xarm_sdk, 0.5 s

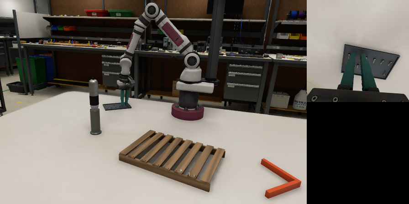R 25 -354 25, -9 -8 -99, 70 -71 0, 12. Camera 1126 136 428, -91 -27 -31, -29 96 3
arm.set_servo_cartesian([25.0, -353.7, 24.7, -179.8, 7.1, 44.7])
arm.set_gripper_position(129)

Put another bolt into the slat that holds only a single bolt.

arm.set_servo_cartesian([37.0, -370.1, 25.3, -179.7, 7.1, 42.0])
